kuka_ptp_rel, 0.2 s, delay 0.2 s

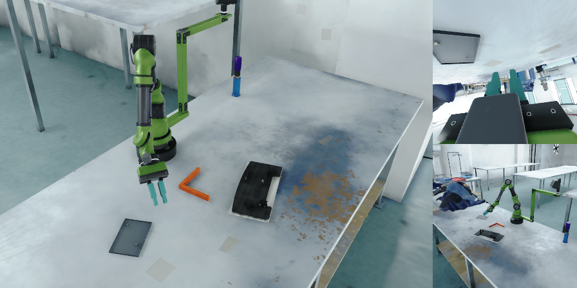R joints 54 15 0 140 -32 -33 -147, 294 -297 98, 66 -39 -64, 54 84 4, 20. Camera 996 -1009 1005, -47 68 -56, 81 58 3

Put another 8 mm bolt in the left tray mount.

PTP_REL {A1 0.61, A2 8.86, A3 -8.86, A4 -2.70, A5 0.80, A6 -16.24, A7 4.08}
